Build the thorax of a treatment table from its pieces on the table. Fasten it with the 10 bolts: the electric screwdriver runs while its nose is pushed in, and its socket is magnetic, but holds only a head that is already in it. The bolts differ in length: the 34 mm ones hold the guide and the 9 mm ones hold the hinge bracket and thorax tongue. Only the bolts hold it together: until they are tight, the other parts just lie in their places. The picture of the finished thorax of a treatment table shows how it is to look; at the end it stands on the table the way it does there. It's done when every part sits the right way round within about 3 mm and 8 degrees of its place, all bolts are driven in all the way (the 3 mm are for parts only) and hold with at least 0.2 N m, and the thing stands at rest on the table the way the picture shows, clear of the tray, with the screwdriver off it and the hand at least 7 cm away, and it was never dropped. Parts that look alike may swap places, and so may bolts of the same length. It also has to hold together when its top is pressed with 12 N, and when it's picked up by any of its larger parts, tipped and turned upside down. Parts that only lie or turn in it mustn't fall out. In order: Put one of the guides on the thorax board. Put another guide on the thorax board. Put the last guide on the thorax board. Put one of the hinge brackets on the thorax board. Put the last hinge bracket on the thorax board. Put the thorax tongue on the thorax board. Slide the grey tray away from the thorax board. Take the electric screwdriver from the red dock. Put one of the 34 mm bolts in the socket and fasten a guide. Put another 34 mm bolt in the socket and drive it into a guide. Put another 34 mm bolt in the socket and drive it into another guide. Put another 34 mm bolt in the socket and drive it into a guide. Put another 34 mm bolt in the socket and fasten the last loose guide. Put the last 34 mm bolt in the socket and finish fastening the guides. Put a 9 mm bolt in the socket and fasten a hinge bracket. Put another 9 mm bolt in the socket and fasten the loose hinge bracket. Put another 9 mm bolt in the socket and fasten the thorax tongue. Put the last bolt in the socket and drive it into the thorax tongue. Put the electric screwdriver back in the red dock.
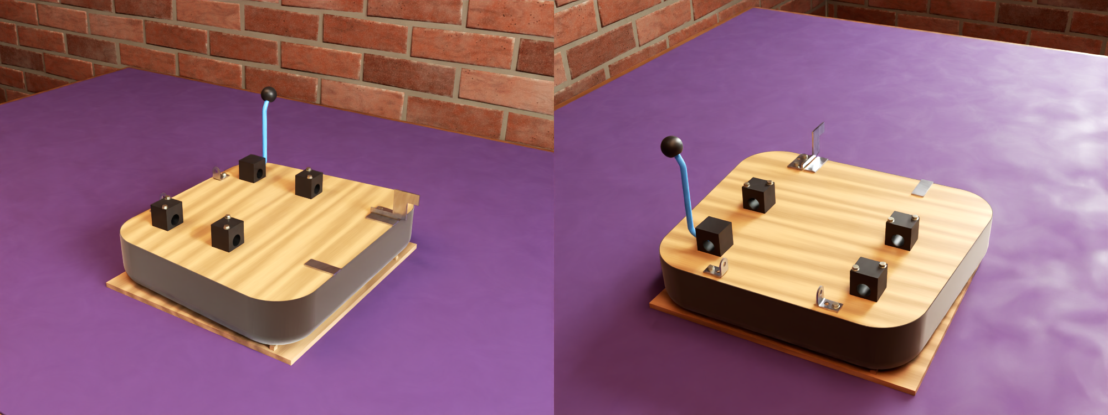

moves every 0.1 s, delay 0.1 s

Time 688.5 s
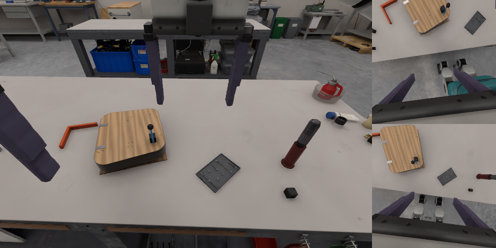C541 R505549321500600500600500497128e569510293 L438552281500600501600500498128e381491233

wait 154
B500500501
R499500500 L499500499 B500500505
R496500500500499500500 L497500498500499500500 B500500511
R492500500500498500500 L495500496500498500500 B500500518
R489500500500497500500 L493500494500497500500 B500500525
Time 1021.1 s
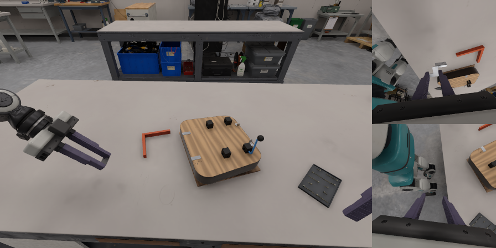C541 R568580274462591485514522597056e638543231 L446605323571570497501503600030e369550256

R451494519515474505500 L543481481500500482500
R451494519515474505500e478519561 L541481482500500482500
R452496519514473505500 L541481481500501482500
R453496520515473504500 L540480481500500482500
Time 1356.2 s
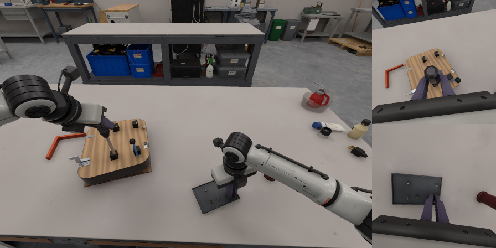C541 R542648322513599505594486531009e594586276 L433595354502579561600500497031e374547265

R499501500499500502500
R499502500499500504500
R500502500498500506500
R501503500498500507500 L500505499
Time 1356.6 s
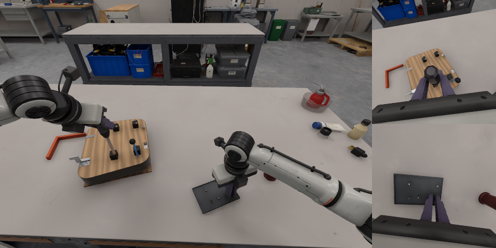C541 R542648322508600503595492531009e596586274 L433595354502579561600500497031e374547266

R501503501498500506500 L499505499
R500504501498500504500
R500504500499500503500
L499506499
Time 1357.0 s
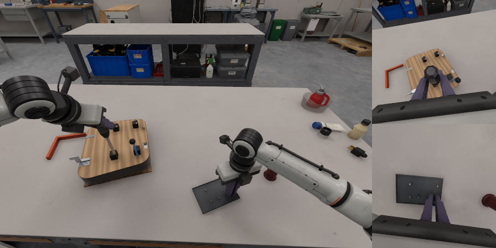C541 R542648322501600501595499531009e598586273 L433596354502579562600499497031e374547265

hold
hold
R500504499499500500491 L500506500
hold
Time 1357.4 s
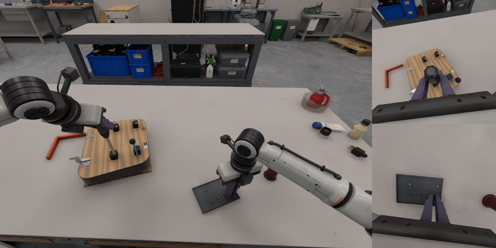C541 R542648322500600501595500532009e598586273 L433596355502579561600499497031e374547265

hold
R500504499500500500500
hold
hold
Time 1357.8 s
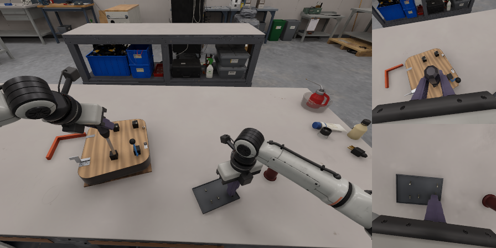C541 R542648322500600501595500532000e598586273 L433596355502579561600499497031e374547265

hold
hold
hold
hold
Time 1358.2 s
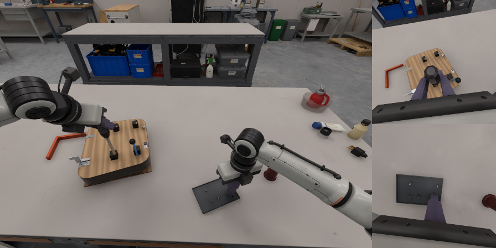C541 R542648322500600501595500531000e598586273 L433596355502579561600499497031e374547265

hold
L499505499
L499506499
hold
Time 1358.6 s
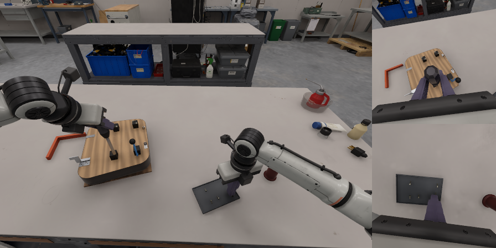C541 R542648322500600501595500531000e598586273 L433596355502579561600499497031e374547265

hold
L500506499
hold
hold
